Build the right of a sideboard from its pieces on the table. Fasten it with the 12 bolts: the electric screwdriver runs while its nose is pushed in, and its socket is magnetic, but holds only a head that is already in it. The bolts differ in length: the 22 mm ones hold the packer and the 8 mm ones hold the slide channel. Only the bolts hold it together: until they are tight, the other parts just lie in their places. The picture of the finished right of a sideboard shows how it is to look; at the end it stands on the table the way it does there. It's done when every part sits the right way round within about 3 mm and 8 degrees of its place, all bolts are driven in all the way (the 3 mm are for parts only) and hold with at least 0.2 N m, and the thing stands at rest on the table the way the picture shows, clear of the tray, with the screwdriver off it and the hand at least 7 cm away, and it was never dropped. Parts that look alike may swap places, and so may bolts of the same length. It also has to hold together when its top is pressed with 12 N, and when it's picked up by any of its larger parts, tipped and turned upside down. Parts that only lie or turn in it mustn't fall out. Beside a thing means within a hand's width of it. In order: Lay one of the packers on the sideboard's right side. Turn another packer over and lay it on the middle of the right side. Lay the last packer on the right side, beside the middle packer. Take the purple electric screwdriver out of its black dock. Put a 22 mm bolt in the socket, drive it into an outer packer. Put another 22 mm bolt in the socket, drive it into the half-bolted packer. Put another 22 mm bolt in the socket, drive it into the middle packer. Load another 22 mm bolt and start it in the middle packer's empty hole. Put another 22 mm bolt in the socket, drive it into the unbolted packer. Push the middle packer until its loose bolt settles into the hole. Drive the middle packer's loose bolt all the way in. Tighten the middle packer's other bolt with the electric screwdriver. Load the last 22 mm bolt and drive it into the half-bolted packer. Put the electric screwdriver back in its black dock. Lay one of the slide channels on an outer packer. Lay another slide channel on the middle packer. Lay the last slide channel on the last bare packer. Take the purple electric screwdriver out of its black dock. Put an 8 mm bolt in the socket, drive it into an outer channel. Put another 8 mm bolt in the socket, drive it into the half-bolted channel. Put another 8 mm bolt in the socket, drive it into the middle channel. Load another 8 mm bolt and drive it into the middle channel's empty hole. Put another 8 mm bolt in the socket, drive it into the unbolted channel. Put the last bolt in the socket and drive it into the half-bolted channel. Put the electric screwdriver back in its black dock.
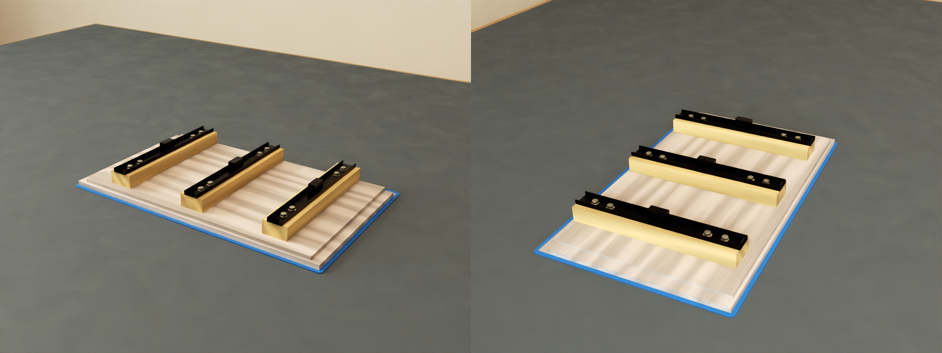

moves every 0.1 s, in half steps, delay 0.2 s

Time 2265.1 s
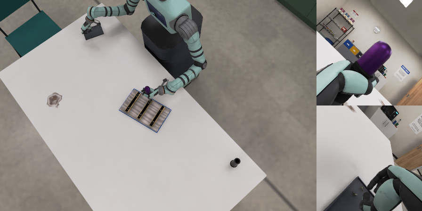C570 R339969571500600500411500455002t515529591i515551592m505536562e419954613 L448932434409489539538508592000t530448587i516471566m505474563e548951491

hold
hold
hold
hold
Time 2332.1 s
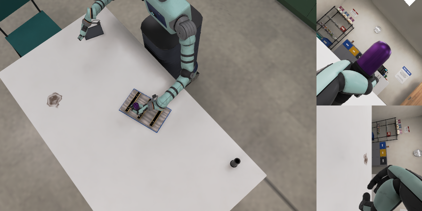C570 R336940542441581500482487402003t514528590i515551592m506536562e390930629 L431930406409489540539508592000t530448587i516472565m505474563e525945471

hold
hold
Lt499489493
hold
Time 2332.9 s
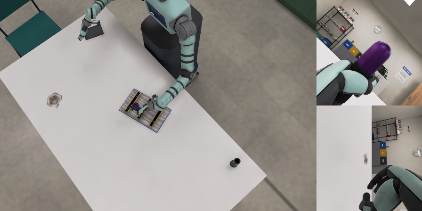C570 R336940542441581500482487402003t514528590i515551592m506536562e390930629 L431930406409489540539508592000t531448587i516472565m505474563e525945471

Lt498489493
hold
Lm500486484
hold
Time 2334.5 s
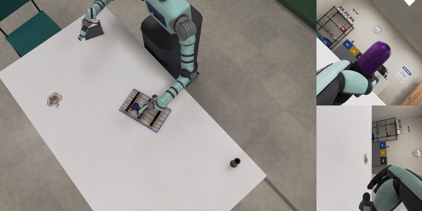C570 R336940542441581500482487402003t514528590i515551592m506536562e390930629 L431930406409489540539508592000t530448587i516472565m505474563e525945471

hold
hold
hold
Lt498489493m501487484
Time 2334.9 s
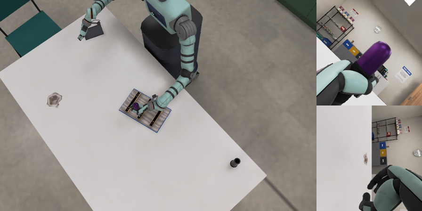C570 R336940542441581500482487402003t514528590i515551592m506536562e390930629 L431930406409489540539508592000t530448587i516472565m504474563e525945471

hold
hold
hold
hold
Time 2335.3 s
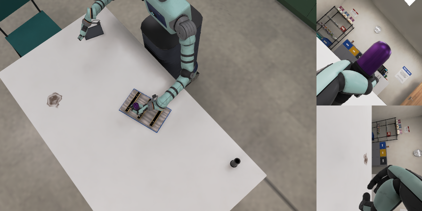C570 R336940542441581500482487402003t514528590i515551592m506536562e390930629 L431930406409489540539508592000t530448587i516472565m505474563e525945471

hold
hold
hold
hold
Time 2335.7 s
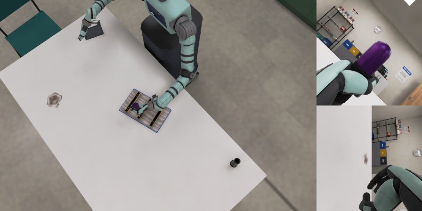C570 R336940542441581500482487402003t514528590i515551592m506536562e390930629 L431930406409489540539508592000t530448587i516472565m505474563e525945471

Lt499489493
hold
hold
hold
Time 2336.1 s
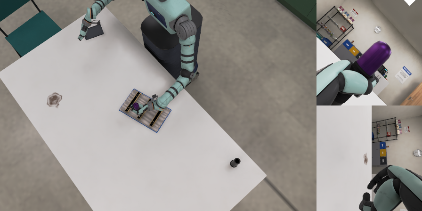C570 R336940542441581500482487402003t514528590i515551592m506536562e390930629 L431930406409489540539508592000t530448587i516472565m505474563e525945471

hold
hold
hold
hold
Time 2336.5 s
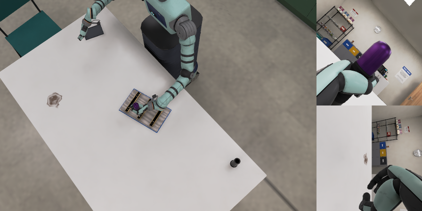C570 R336940542441581500482487402003t514528590i515551592m506536562e390930629 L431930406409489540539508592000t531448587i516472565m505474563e525945471

Li500492476
hold
Lt498489493m500487483
hold
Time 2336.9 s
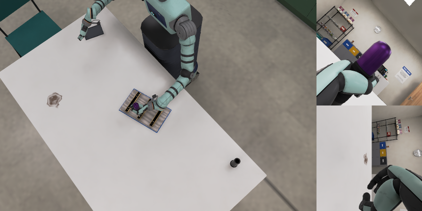C570 R336940542441581500482487402003t514528590i515551592m506536562e390930629 L431930406409489540539508592000t531448587i516472565m505474563e525945471

hold
hold
hold
hold
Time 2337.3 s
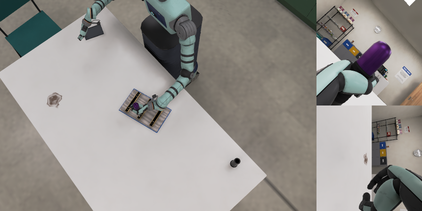C570 R336940542441581500482487402003t514528590i515551592m506536562e390930629 L431930406409489540539508592000t530448587i516472565m505474563e525945471

Li501492476
Lt497489492
hold
hold
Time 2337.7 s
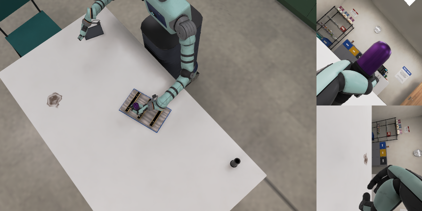C570 R336940542441581500482487402003t514528590i515551592m506536562e390930629 L431930406409489540539508592000t530448587i516472565m505474563e525945471

hold
Lt498489494
hold
hold
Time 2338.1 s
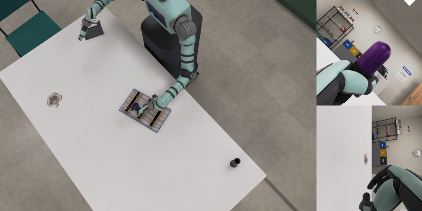C570 R336940542441581500482487402003t514528590i515551592m506536562e390930629 L431930406409489540539508592000t530447586i516472565m505474563e525945471

L501500502
L501504502
L501510502500500500500
hold
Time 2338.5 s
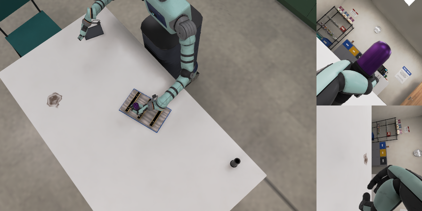C570 R336940542441581500482487402003t514528590i515551592m506536562e390930629 L431930407409489540539509592000t530448588i516472565m505474563e524945471

R502496499
L502506499501500502500
L503506501502500503500
L503506501
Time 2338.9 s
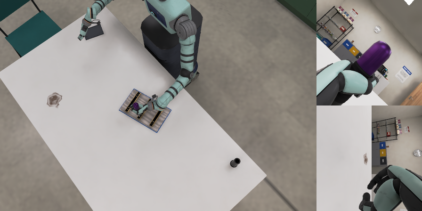C570 R336939542441581500482487402003t514528590i515551592m506536562e389930629 L431931407409489540539509592000t530448588i516472565m505474563e524945471

Lt498488492m499486484
hold
hold
hold
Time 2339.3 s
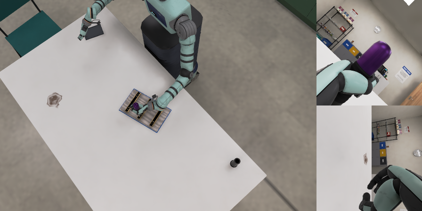C570 R336939543441581500482487402003t514528590i515551592m506536562e389930629 L431931407409489540539509592000t530448587i516472565m504474563e524945471

L503506501
hold
Lm500486484
L503506498
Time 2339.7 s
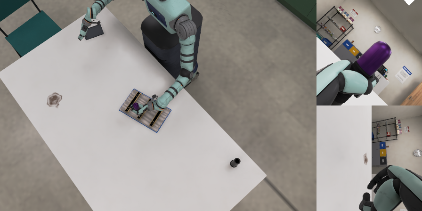C570 R336939543441581500482487402003t514528590i515551592m506536562e389930629 L431931407409490540539509592000t530448587i516472565m504474563e524946471

hold
L503506501m501486484
hold
hold
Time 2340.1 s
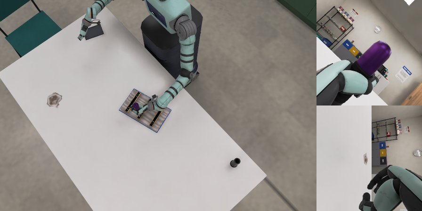C570 R336939543441581500482487402003t514528590i515551592m506536562e389930629 L431931407409489540539509592000t530448587i516472565m504474563e524946471

L502506499
hold
L503506501
Lt498488492
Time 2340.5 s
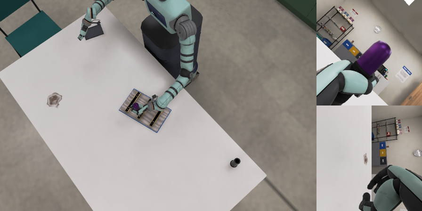C570 R336939543441581500482487402003t514528590i515551592m506536562e389930629 L431931407409490540539509592000t530448587i516472565m505474563e523946471

L503506501
Lm499487483
L503508501
hold
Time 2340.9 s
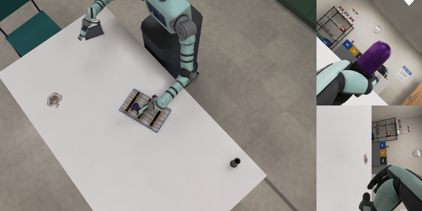C570 R336939543441581500482487402003t514528590i515551592m506536562e389930629 L431931407409490540539509592000t530447587i516472565m505474563e524946471

L502506499
hold
hold
L503508501
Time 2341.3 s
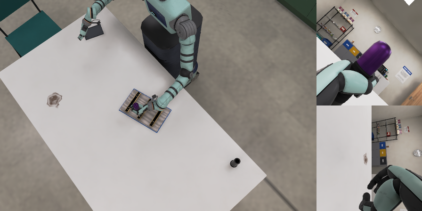C570 R336939543441581500482487402003t514528590i515551592m506536562e389930629 L431932407409490540539509592000t530447587i516472565m504474563e523946471

hold
hold
hold
hold
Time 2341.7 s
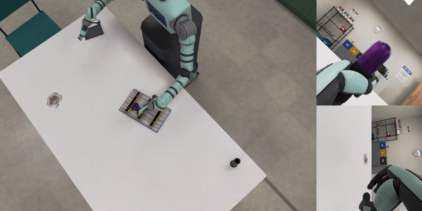C570 R336939543441581500482487402003t514528590i515551592m506536562e389930629 L431932407409490540539509592000t530447587i516472565m504474563e523946471

Lm500486484
hold
hold
hold
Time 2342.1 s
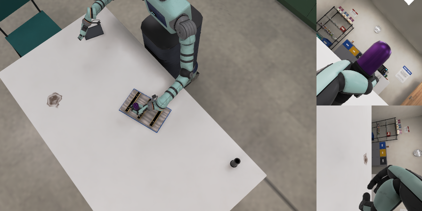C570 R336939543441581500482487402003t514528590i515551592m506536562e389930629 L431932407409490540539509592000t530447587i516472565m504474563e523946471

Le467516523
hold
L503506501
hold
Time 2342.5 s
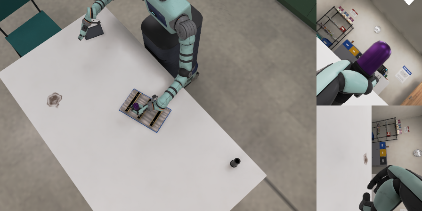C570 R336939543441581500482487402003t514528590i515551592m506536562e389930629 L431932407409490540539509592000t530447587i516472565m504474563e520947473

Lt498488491
hold
hold
hold
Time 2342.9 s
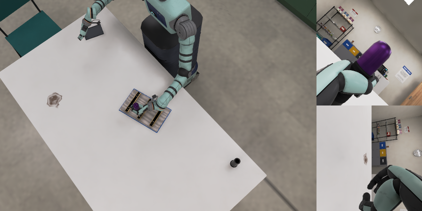C570 R336939543441581500482487402003t514528590i515551592m506536562e389930629 L431932407409490540539509592000t530447586i516472565m504474563e520947473

L502506499t498489493
Lm501487483
hold
hold
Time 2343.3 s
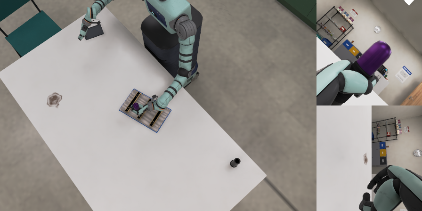C570 R336939543441581500482487402003t514528590i515551592m506536562e389930629 L431932407409490540539509592000t531447586i516472565m505474563e520947473

hold
hold
Lt498489493m500487483
hold
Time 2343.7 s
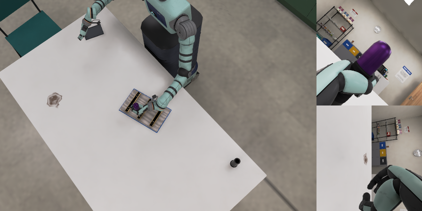C570 R336939543441581500482487402003t514528590i515551592m506536562e389930629 L431932407409490540539509592000t531447586i516472565m505474563e520947473

hold
Lm499487483
hold
hold
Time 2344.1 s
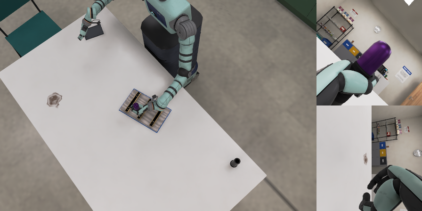C570 R336939543441581500482487402003t514528590i515551592m506536562e389930629 L431932407409490540539509592000t531447587i516472565m505474563e520947473

hold
Lt497489493
hold
hold
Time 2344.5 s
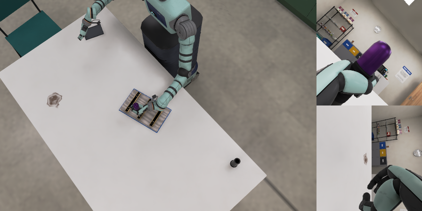C570 R336939543441581500482487402003t514528590i515551592m506536562e389930629 L431932407409490540539509592000t531447587i516472565m504474563e520947473

hold
hold
hold
hold
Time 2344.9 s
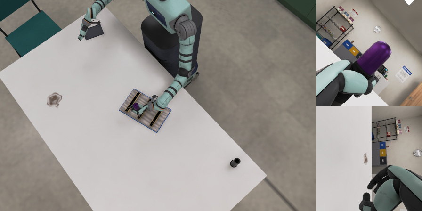C570 R336939543441581500482487402003t514528590i515551592m506536562e389930629 L431932407409490540539509592000t530447587i516472565m504474563e520947473

hold
hold
hold
hold
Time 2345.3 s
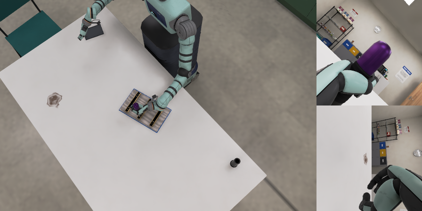C570 R336939543441581500482487402003t514528590i515551592m506536562e389930629 L431932407409490540539509592000t530447587i516472565m504474563e520947473

Li500492476
hold
Lm500486484
Lt498489493
